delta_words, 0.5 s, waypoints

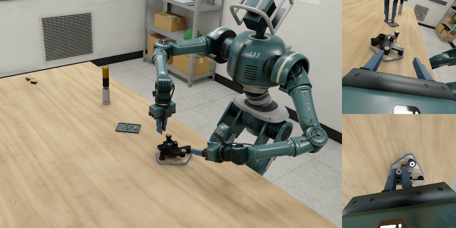R 9 838 1405, 0 100 0, 79 0 62, 15. L 180 850 1288, -58 37 73, 78 0 62, 80. Base. Camera 948, 3 48 88, 100 -6 0

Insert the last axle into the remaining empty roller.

R right 24 down 5 near 60 tipaway 0 close 5 L right 0 tipaway 0 B500500500
